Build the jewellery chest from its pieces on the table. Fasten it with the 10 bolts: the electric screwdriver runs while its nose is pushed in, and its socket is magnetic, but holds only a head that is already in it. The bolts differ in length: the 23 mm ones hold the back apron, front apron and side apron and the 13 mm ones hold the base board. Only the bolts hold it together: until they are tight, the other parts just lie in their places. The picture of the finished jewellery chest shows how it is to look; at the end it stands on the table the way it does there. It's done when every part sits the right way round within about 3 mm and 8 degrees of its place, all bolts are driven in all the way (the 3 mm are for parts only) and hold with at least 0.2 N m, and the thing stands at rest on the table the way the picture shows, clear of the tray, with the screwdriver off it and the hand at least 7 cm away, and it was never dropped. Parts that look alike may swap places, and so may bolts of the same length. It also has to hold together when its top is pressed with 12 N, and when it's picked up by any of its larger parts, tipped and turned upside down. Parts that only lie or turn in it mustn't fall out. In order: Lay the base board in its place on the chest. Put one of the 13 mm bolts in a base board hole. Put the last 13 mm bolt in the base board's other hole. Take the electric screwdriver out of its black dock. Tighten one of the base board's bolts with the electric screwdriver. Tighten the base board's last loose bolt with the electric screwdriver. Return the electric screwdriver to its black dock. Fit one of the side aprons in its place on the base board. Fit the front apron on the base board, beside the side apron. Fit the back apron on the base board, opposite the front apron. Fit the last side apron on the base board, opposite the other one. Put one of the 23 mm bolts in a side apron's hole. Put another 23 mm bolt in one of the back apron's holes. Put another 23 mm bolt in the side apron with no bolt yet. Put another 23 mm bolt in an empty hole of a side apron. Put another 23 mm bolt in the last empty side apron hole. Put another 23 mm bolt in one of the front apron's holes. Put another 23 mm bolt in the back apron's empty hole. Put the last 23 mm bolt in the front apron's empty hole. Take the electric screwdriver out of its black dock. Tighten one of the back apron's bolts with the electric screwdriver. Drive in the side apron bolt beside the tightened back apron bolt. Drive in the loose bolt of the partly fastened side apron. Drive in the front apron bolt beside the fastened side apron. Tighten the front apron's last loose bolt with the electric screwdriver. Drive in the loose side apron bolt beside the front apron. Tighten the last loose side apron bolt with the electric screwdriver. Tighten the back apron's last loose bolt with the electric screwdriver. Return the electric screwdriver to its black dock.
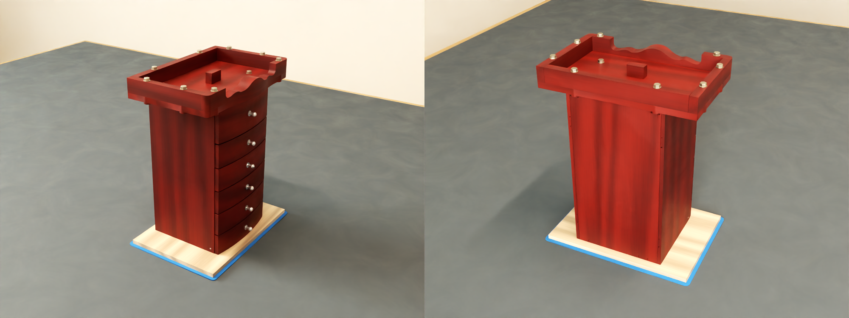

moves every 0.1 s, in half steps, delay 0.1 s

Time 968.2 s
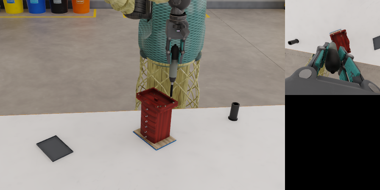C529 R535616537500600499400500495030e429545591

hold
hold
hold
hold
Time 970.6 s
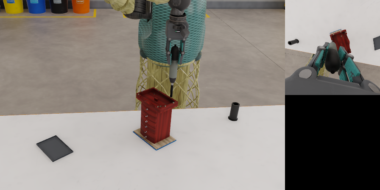C529 R535617537500600499400500495030e429545591

R500510500
hold
R500508500
hold
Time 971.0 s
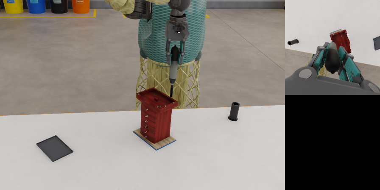C529 R535618537500600499400500495030e429545591

hold
R502508500
hold
R500508500
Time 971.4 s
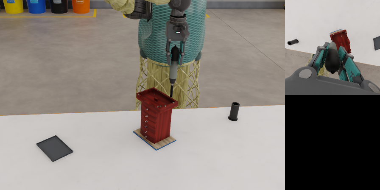C529 R536618537500600499400499495030e429545591

hold
hold
R500508500
hold
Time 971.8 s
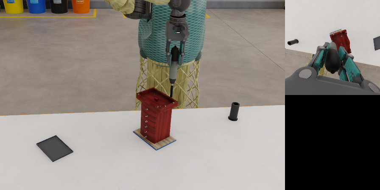C529 R535618537500600499400500495030e429545591

hold
hold
hold
hold
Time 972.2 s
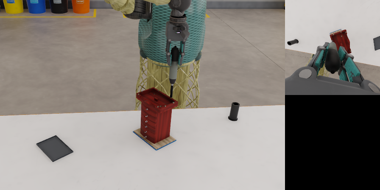C529 R536618537500600499400500495030e429545591

hold
R500508500
hold
hold
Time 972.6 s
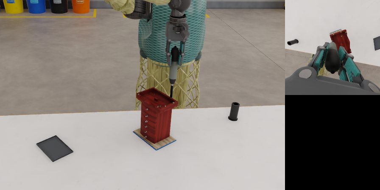C529 R536618537500600499400500495030e429545591

hold
R500508500
hold
hold
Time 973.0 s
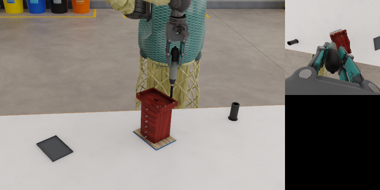C529 R536619537500600499400500495030e429545591

R500508500
hold
R500508500
hold
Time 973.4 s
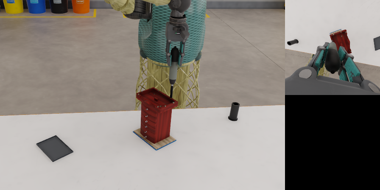C529 R536619537500600499400500495030e429545591

R500508498
hold
R502508500
hold
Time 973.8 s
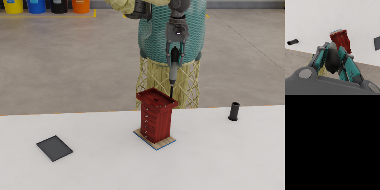C529 R535619537500600499400500495030e429545590

R500508500
hold
hold
hold
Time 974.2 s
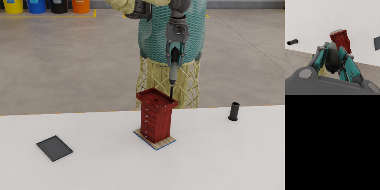C529 R536619537500600499400500495030e429545590

hold
hold
R500508500
hold
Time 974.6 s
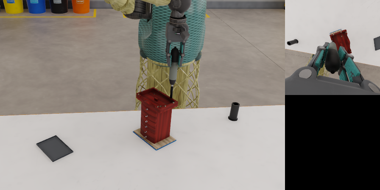C529 R536619537500600499400500495030e429545590

hold
hold
hold
hold
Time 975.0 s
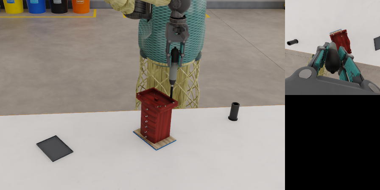C529 R536619537500600499400500495030e429545590

hold
hold
hold
hold
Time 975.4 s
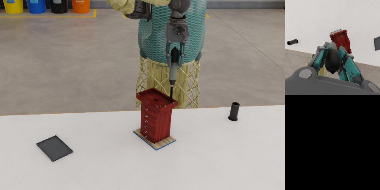C529 R536619537500600499400500495030e429545590

hold
hold
hold
hold
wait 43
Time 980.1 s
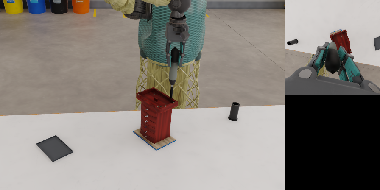C529 R536619537500600499400500495030e429545590

hold
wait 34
R500504500
R500500500
R500496500
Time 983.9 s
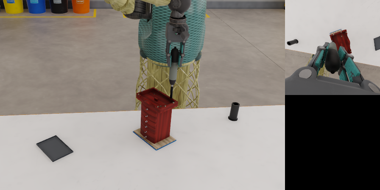C529 R536619537500600499400500495030e429545590

R500494500
R500492500
R502486502
R511480506e506496497
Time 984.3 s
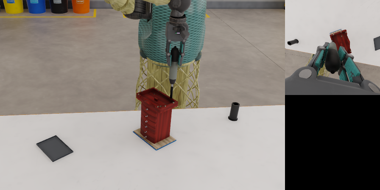C529 R535618537500600500400500495030e429545591

R527480514
R546494523
R564506532e544490482
R580512539
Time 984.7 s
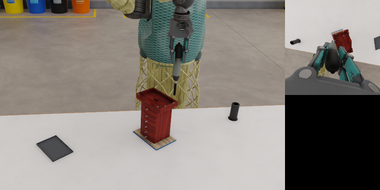C529 R541616540500600499400500495030e432543590

R589514544e564490473
R594516549
R592520549e573492473
R591520545
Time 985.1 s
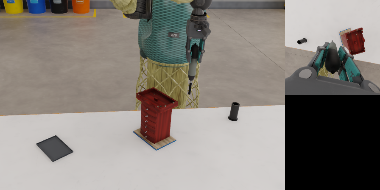C529 R559619549499600499400499495030e446540584

R591520543e579496476
R593520545
R593522547e584500480
R591522545
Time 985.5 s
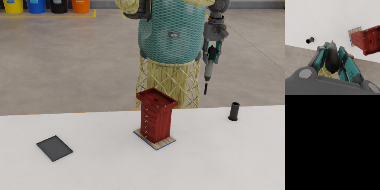C529 R579624558499600499400499495030e464538579

R589524546e587504485
R589524544
R589526544e589508489
R589528544
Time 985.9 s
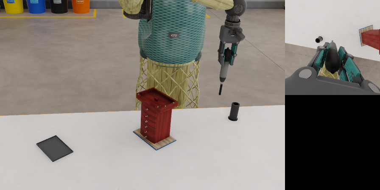C529 R598630568499600499400499495030e484539576

R582532543e586512495
R567534533
R551538526
R535532516e540518495
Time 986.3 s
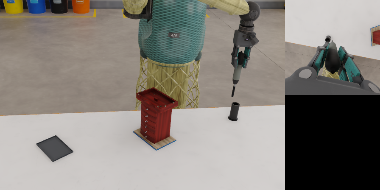C529 R616637577499600499400499495030e502541575

R522526510
R509520507
R503514504
R500506500
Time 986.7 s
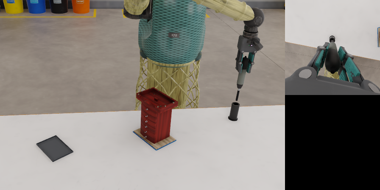C529 R622644580499600499400499495030e509544574

hold
hold
hold
hold
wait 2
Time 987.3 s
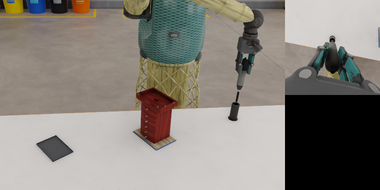C529 R622645580500600499400500495030e510545574

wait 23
R500504502
R500516502
R500530502e505518491
R500538500
R498544500
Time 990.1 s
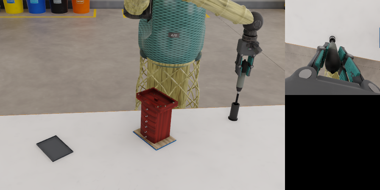C529 R622648580500600499400500495030e510547573

R500542500
R500542502e509524492
R500542502
R498534500
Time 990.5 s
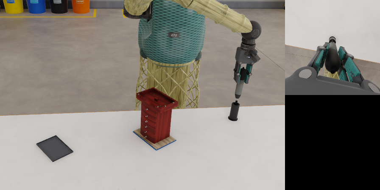C529 R622658580499600499400499495030e513551571

R500524500
R500518502
R500514502e503512493
R500510500
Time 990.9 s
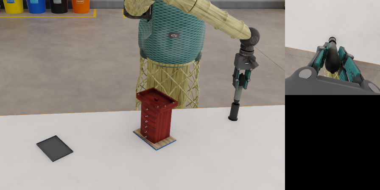C529 R622665580500600499400500495030e515554571

R500506500
R500504502
R500502502
R498502500
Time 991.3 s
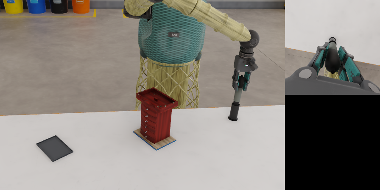C529 R622667580500600499400500495030e515556570

R498502500
R500502502
R500502502
hold
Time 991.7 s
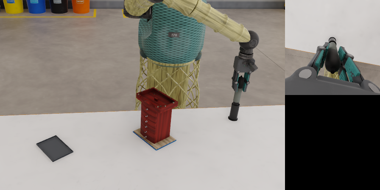C529 R622668580500600499400500495030e515556570

R500500500
hold
hold
hold
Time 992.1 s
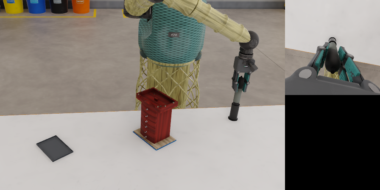C529 R622669580499600499400499495030e515556570

R500502502500500500524
hold
R500500500
hold
hold
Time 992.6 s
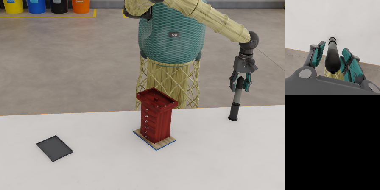C529 R622669580499600499400499495054e516556570

hold
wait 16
R500488500
R500474500
R500458500e487482504
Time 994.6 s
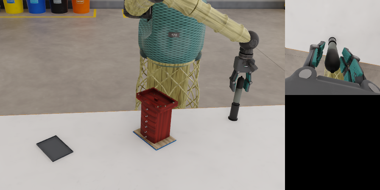C529 R622668580499600499400499495054e515555570

R500446502
R500434500e483472509
R502430500
R502428500e482470513
